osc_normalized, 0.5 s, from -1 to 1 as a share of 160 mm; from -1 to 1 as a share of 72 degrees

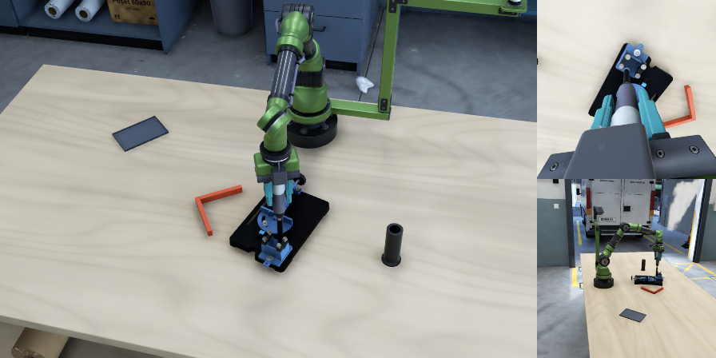R 479 34 201, 4 1 -100, 40 -92 1, 34. Camera 1487 334 1287, -68 -22 -70, -26 97 -5

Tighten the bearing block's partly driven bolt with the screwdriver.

[0.000, 0.001, -0.040, 0.000, 0.000, 0.000, 1.00]
